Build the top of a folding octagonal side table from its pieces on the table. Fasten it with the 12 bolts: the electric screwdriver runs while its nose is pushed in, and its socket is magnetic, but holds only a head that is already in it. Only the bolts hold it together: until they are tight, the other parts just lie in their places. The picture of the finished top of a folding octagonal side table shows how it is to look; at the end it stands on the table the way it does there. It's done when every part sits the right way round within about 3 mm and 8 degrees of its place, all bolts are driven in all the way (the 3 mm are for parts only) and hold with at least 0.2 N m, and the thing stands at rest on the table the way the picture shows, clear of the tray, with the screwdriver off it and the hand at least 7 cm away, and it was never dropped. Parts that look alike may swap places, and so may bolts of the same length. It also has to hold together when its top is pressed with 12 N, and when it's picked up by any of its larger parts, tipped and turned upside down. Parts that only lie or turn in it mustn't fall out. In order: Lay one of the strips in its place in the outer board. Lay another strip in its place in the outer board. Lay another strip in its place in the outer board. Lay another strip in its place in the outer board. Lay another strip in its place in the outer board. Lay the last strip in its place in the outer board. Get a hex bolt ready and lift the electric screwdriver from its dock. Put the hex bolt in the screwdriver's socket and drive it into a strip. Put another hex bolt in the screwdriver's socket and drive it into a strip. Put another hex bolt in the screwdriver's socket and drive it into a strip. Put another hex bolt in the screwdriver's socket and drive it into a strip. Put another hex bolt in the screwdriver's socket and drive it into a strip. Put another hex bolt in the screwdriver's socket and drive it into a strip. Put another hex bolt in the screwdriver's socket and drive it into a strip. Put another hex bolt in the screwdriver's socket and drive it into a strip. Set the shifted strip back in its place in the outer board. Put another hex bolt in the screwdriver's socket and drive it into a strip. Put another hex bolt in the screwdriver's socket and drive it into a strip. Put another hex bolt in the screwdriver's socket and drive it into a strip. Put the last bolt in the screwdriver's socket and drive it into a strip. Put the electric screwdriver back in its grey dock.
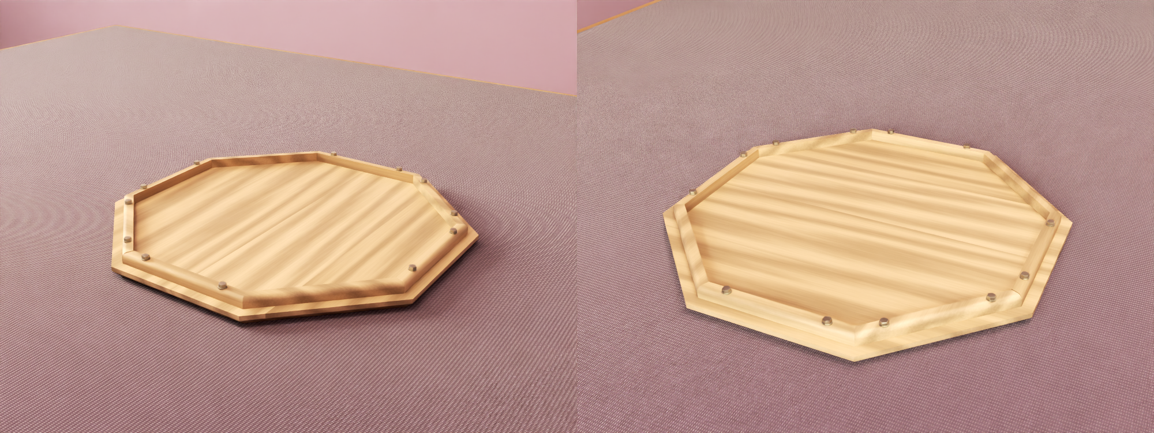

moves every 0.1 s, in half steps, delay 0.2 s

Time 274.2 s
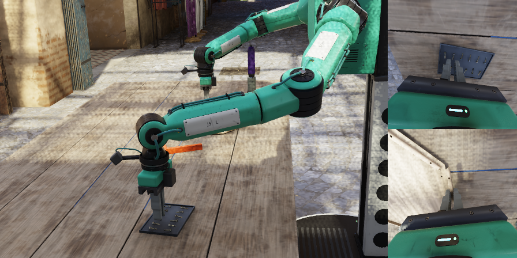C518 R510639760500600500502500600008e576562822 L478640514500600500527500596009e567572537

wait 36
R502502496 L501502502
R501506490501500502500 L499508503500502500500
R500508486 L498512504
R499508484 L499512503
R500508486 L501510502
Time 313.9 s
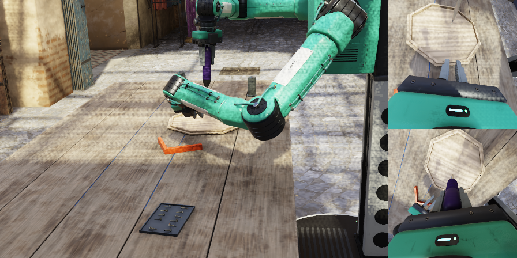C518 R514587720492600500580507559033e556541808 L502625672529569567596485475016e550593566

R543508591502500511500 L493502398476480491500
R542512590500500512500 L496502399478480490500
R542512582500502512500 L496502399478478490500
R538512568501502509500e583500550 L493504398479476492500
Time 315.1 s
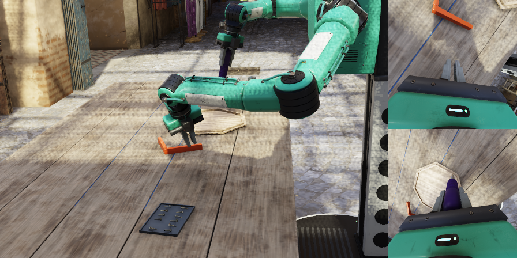C518 R530596756476597500578519559033e592544835 L496629606517591539587468537009e567570536

L493500398482474497500
L494500400480474498500
L496500399480474498500
L496500399483472499500
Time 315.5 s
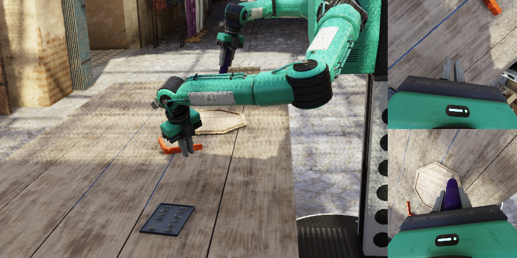C518 R530596756476597500578519559033e592544835 L494629584512595529577472558009e573564531

L497502396484472501500
L497502396482472502500
L496504394482472502500
L494506395483472503500
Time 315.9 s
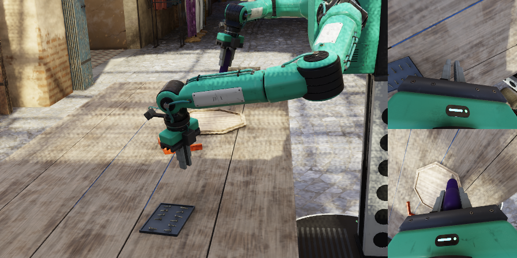C518 R530596756476597500578519559033e592544835 L493630561508598519563480575009e578559528

L492508397483472503500
L494512400484474505500
L498516409486476504500
L500520425489480505500e498498501
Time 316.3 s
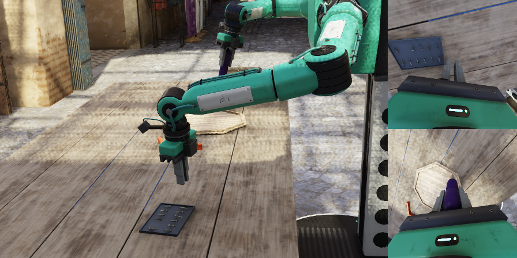C518 R530596756476597500578519559033e592544835 L491631541504599509547490587009e580557527

L500526446490486504500
L499526465494490501500
L499524487
L499514498498498501500
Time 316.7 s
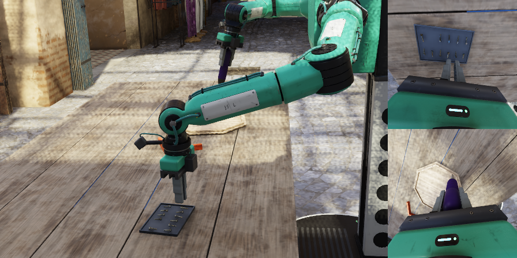C518 R530595756476597500578519559033e592543835 L491636524501600501534498594009e580556527

L501504502
hold
hold
hold
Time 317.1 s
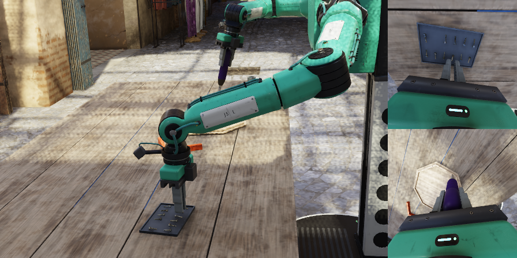C518 R530596756476597500578519559033e592544835 L490640522501600500531500595009e579559527

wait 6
L503498501
hold
hold
hold
hold
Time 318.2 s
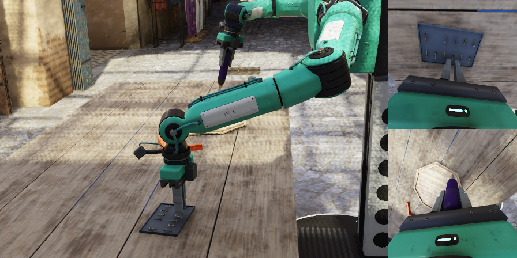C518 R530596756476597500578519559033e592544835 L490640522501600500531500595009e579558527

hold
hold
hold
hold
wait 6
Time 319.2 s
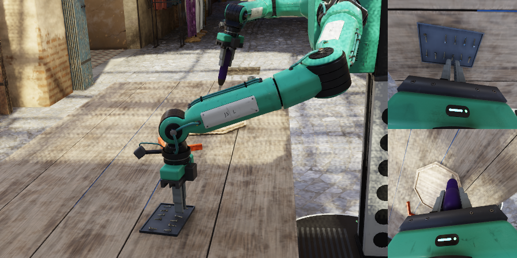C518 R530596756476597500578519559033e592544835 L490640522501600500531500595009e579558527

hold
hold
hold
hold
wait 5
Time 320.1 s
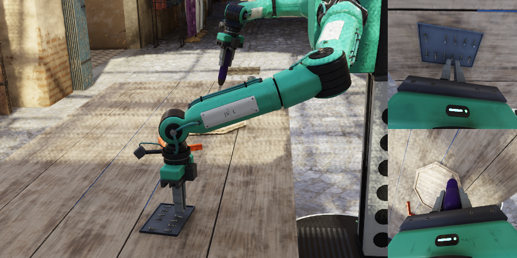C518 R530596756476597500578519559033e592544835 L490640522501600500531500595009e579558527

hold
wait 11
R500502500 L503502501500504500500
R496506498 L504508500500508500500
R497508499 L504512500
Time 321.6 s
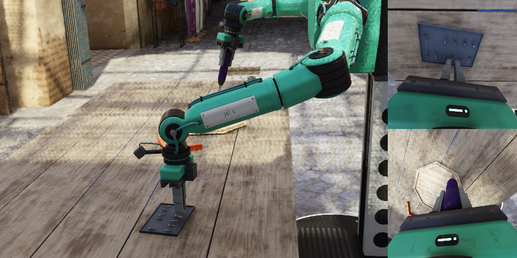C518 R530596756476597500578519559033e592544834 L490641522501600500532500595009e579559527

R501506502 L503512501
R504504502 L501512502
R504502502 L501510502
R504500502 L501508502
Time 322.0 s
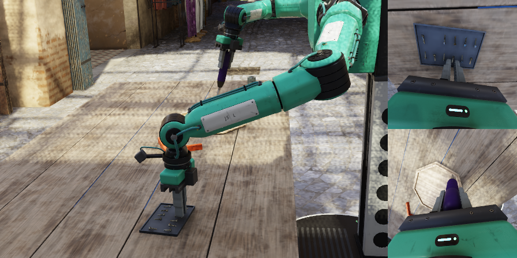C518 R529598755476597500578519559033e592545834 L490644522501600500535500594009e579560528

R506498501 L503504501
R506498501 L503502501
R506498501 L500500500
R506500501 L500500500
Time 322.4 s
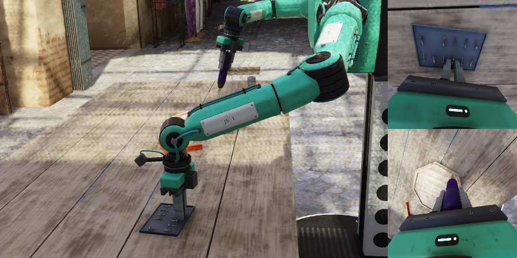C518 R530599755476597500578519559033e592545834 L490646522501600500535500594009e579561528

R503500501 L500502500
R494498501500500496500
R484498501500500488500
R475496501500500486500
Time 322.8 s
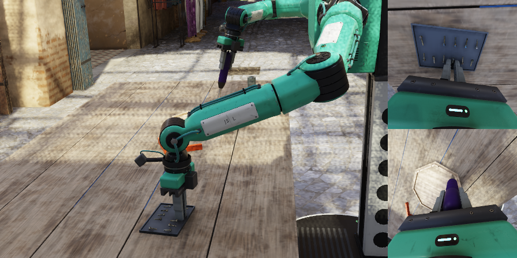C518 R530599756477597500579518559033e592545834 L490646522501600500535500594009e578561529

R475498501499500484500
R484500501
hold
R500500500
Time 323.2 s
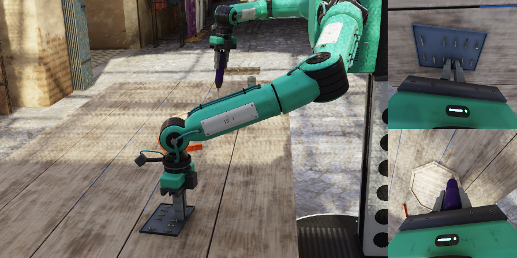C518 R525598756488599500580510559033e586545831 L490646522501600500535500594009e578561529

hold
hold
hold
hold
hold
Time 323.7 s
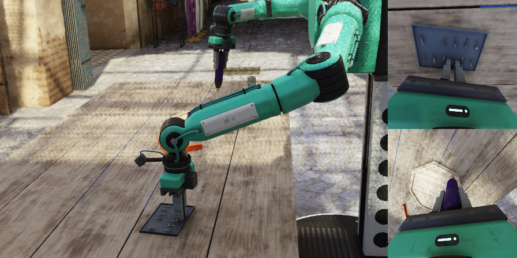C518 R525598756488599500580510559033e585545831 L490646522501600500535500594009e578561529

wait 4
L501502502500500500491
R503496501
R504492502
R511488503500500507500
R520484502501500513500
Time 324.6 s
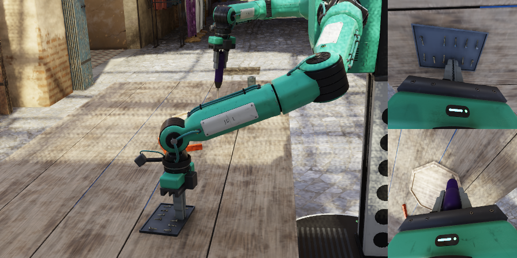C518 R525598755487599500580510559033e586544831 L490646522501600500535500594002e578561529

R523486500501500513500
R522490501500500512500
R515494502499500510500
R511496503
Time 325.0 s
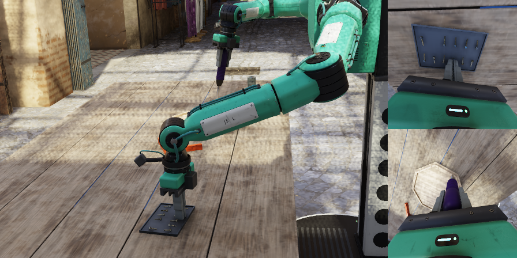C518 R529596756479598501579516559033e591544834 L490646522500600500535500594002e578561529

hold
hold
hold
R503496501501500502500
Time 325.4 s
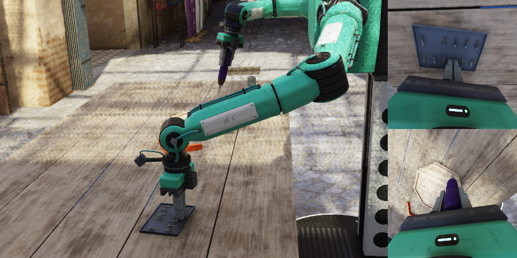C518 R530596756476597500579519559033e593544835 L490646522501600500535500594002e578561529

hold
hold
hold
hold
hold
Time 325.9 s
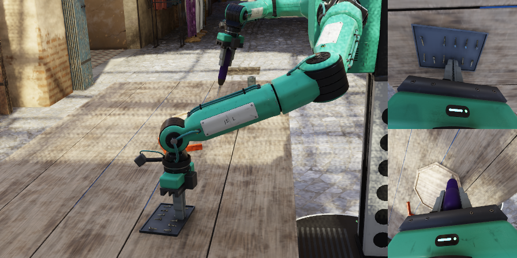C518 R530596756476597501578519559033e593544835 L490646522501600500535500594002e578561529

hold
hold
hold
hold
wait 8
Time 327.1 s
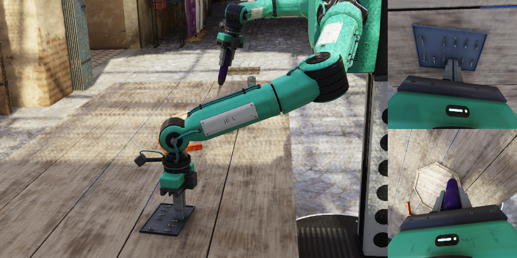C518 R530596756476597501578519559033e593544835 L490646522501600500535500594002e578561529

hold
hold
hold
hold
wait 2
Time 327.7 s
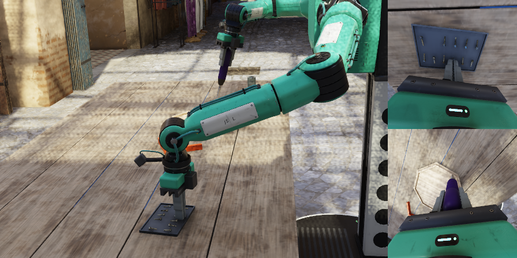C518 R530596756476597501578519559033e593544835 L490646522501600500535500594002e578561529

hold
hold
hold
hold
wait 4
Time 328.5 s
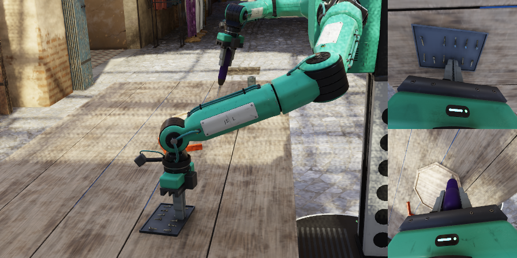C518 R530596756476597501578519559033e593544835 L490646522501600500535500594002e578561529

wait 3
R502498499
R500502496
R497506495
R498508497
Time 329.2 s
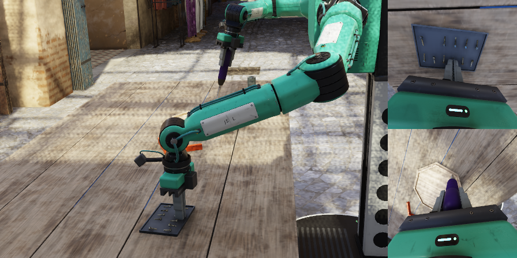C518 R530596756476597501578519559033e592544834 L490646522501600500535500594002e578561529

R502508499
R503504501
R503502501
R504500500
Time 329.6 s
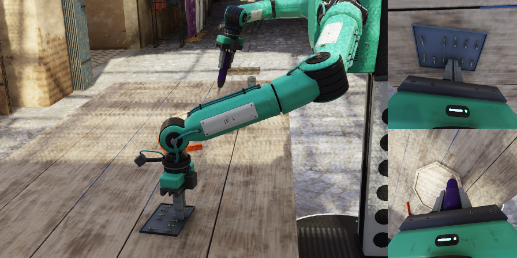C518 R530598755476597501578519559033e591545834 L490646522501600500535500594002e578561529

hold
R506498501
R508500502
hold
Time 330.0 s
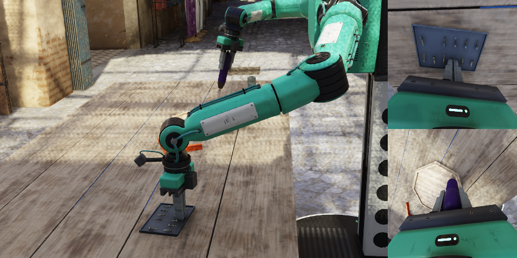C518 R530599755476597501578519559033e591545834 L490646522501600500535500594002e578561529

R501498502
R492498503499498494500
R482496502500498488500
R475494501499500484500
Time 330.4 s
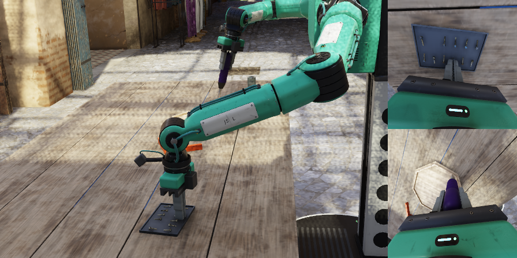C518 R530599755477597500578518559033e591546834 L490646522500600500535500594002e578561529

R474494500499500484500 L503502501
R486494500501500490500
R497496499
hold
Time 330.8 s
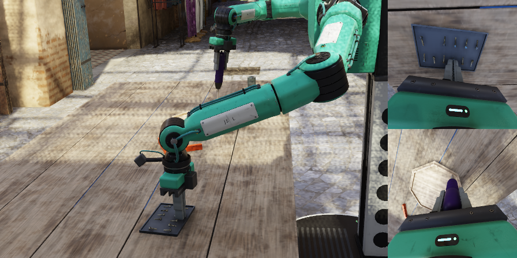C518 R525599755488599500580510560033e585545831 L490646522501600500535500594002e578561529

hold
hold
hold
hold
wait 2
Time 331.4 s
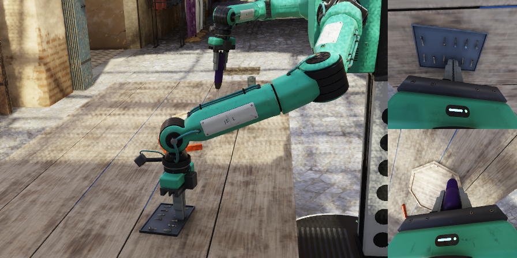C518 R525599755488599500580510559033e585545831 L490646522501600500535500594002e578561529

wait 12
R500496500 L503500501
R488496500500500493500 L504492502
R479496501498500485500 L504480507500502500500
R479498501498500485500 L505466523503506501500
R485502502500500488500 L508458547506512499500
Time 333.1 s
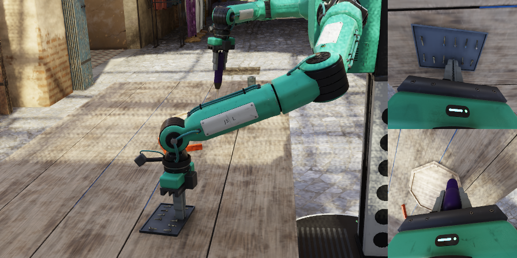C518 R524599755490600500580508559033e584545830 L490645522501600500535500594002e578561528

R492504503 L509462572510518496500
R498506501 L507472595512524497500
R500506500500500500500e493498497 L508482608514526496500
R501508502 L513486612516526495500e485508507
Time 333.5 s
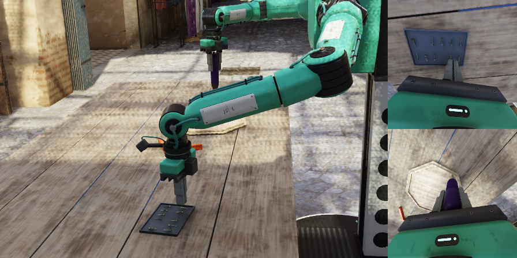C518 R520600755499600500580501559033e579546827 L491637534502600505545494589002e580558527

R501508502 L514490614517528497500
L514490609515528498500
L515496608515526498500
L511496609516526499500
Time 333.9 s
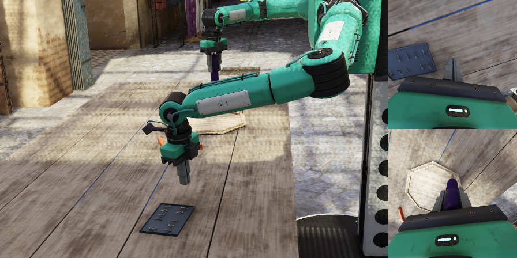C518 R519601755500600500580500559033e578545827 L493635558507599515562484577002e578560528

R503506501 L511498609517526501500
L514498609517526501500
L515498608517526501500
R502506503 L515496608517526501500
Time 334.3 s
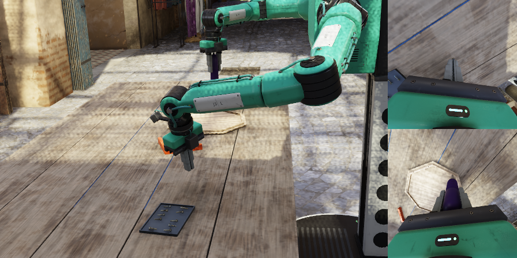C518 R519601755500600500580500559033e578545827 L496635582511596525576476561002e573566532

R499506503 L514496609518526503500e467530527
L510498607518524503500
R499504503 L508496608519524505500
L509492610519524505500
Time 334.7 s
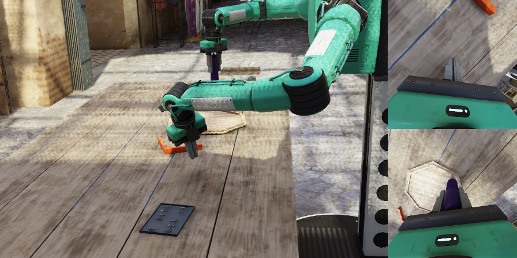C518 R519601755500600500580500559033e578545827 L498635602515593533585471544002e569571536

R501504502 L511490609518524506500
R503506501 L514492609519524507500
L514496609520524506500
R503506501 L514496609520522506500
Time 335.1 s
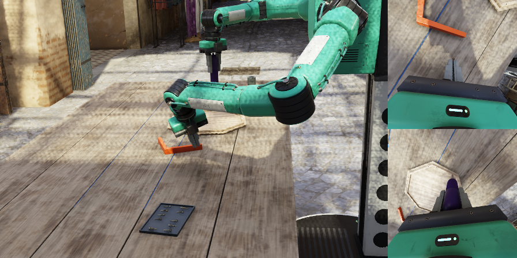C518 R519601755500600500580500559033e578546827 L500634629519588544593470520002e560581546

L514496609520522509500
L513494608520522509500e467532556
L513492608520522509500
L513490605520520509500
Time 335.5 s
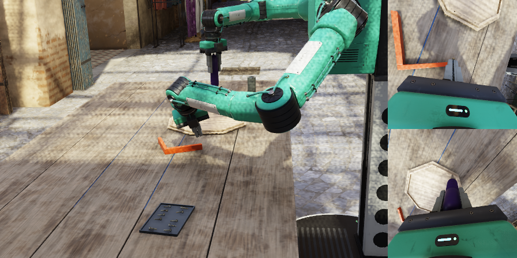C518 R519601755500600500580500560033e578546827 L502633650523583552596473502002e555588555

L512494603521520511500
L512498603521520511500
R500506500 L513502605521520511500
R500508500 L511504601522518512500
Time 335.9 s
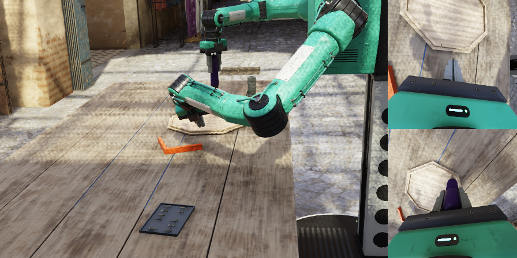C518 R519601755500600500580500560033e578546827 L505632673526576559597480483002e549594568

L511508594521516511500
L510514584518514510500
L508524566515512509500
L506530543511508507500e500514538
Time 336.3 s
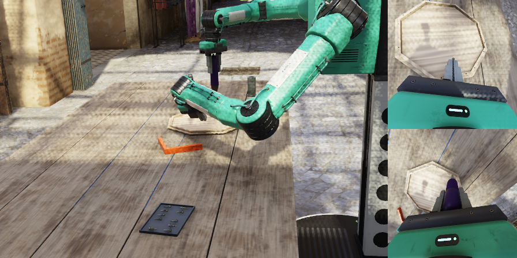C518 R519602755500600500580500560033e578546827 L507634697530567568594493465002e545603586

R502506499 L504526521
L501518506501500502500
L502516499
L502510499
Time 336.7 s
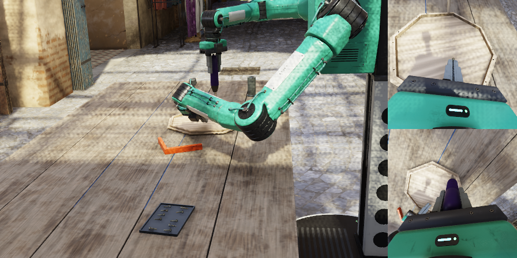C518 R519602755500600500580500560033e578546827 L508639706531564570592500460002e545605591

L502506499
R501506502 L501504497
L499506498
L500506500
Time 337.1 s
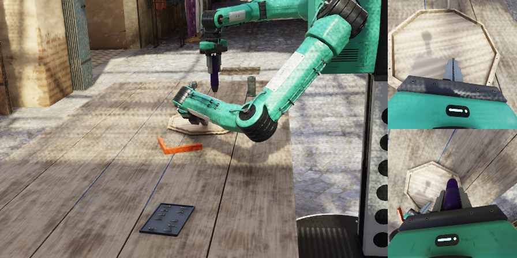C518 R519602755500600500580500560033e578546827 L508642706530564570592500460002e546606592

R502506499
L502504499
hold
R502506499
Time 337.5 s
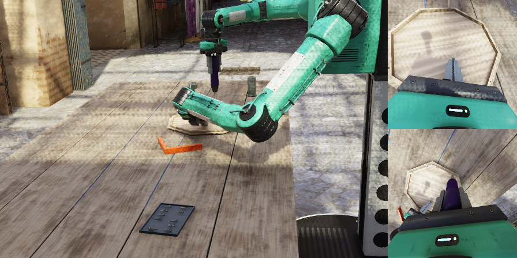C518 R519602755500600500580500559033e578546827 L508642705530564570592500460002e546606592

hold
hold
R500508500500502500500
hold
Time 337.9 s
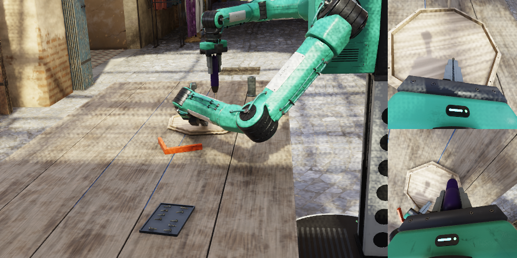C518 R519602755500600500580500560033e578546827 L508642705530564570592500460002e546606592

R501506502
hold
hold
hold
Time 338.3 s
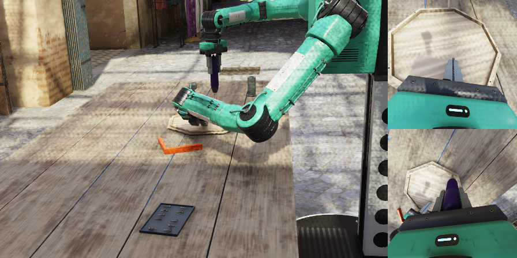C518 R519603755500600500580500559033e578546827 L508642705530564571592500460002e546606592

hold
hold
hold
hold
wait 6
